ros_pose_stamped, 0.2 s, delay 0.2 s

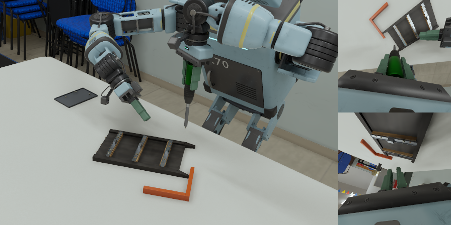R 502 -69 874, -2 82 -58, -78 -38 -50, 12. L 475 68 1036, 2 0 -100, -33 -94 -1, 31. Base. Camera 1244 572 1461, -70 -51 -50, -63 77 8
right_pose: {position: {x: 0.5021, y: -0.0692, z: 0.8744}, orientation: {x: -0.804, y: 0.378, z: 0.207, w: 0.410}}
right_gripper: {position: 0.0120}
left_pose: {position: {x: 0.4747, y: 0.0676, z: 1.0362}, orientation: {x: -0.986, y: 0.169, z: -0.008, w: 0.002}}
left_gripper: {position: 0.0311}
base: {forward: 0.0000, left: 0.0000, turn_left: 0.000}

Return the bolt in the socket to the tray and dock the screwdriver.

right_pose: {position: {x: 0.4807, y: -0.0808, z: 0.8763}, orientation: {x: -0.606, y: 0.506, z: 0.405, w: 0.461}}
left_pose: {position: {x: 0.4751, y: 0.0022, z: 1.0333}, orientation: {x: -0.986, y: 0.169, z: -0.009, w: 0.000}}
left_gripper: {position: 0.0000}
base: {forward: 0.0000, left: 0.0001, turn_left: 0.000}
